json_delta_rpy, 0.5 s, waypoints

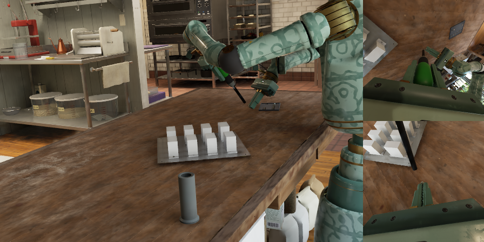R 453 -44 86, 36 60 -72, 86 -51 0, 2. L 516 78 236, -29 -50 -81, -17 -81 56, 34. Base. Camera -202 1546 476, 52 -82 -25, -85 -52 -7

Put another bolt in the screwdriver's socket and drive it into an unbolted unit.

{"right": {"position": {"x": 0.5, "y": 11.9, "z": -2.7}, "rotation": {"roll": 0.8, "pitch": -0.6, "yaw": 0.8}, "grip": 0.00}, "left": {"position": {"x": -3.5, "y": -9.4, "z": -8.3}, "rotation": {"roll": -0.1, "pitch": 0.0, "yaw": 0.1}, "grip": 0.01}, "base": {"forward": 0.3, "left": -0.2, "turn_left": 0.0}}
